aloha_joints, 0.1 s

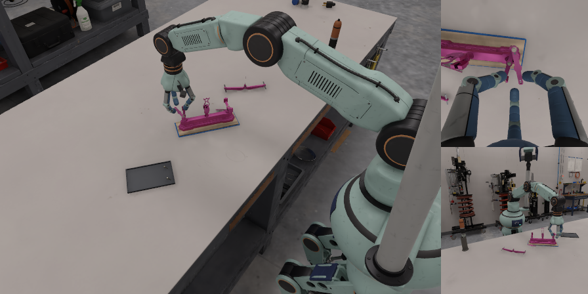R joints -2 59 47 0 66 -28, 660 19 87, 0 0 -100, 87 50 0, 32, tips 0 -24 147, 20 12 146, -20 12 146. Torso joints 253. Base. Camera -14 649 836, 42 -54 -73, -79 -61 -1
[-0.029, 1.022, 0.814, -0.007, 1.148, -0.489, 0.22, 0.000, -0.024, 0.147, 0.020, 0.012, 0.146, -0.020, 0.012, 0.146, 0.253, 0.000, 0.000, 0.000]

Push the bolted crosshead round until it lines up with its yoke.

[-0.030, 1.026, 0.806, -0.007, 1.152, -0.497, 0.22, 0.000, -0.024, 0.146, 0.020, 0.012, 0.146, -0.021, 0.012, 0.146, 0.253, 0.000, 0.000, 0.000]
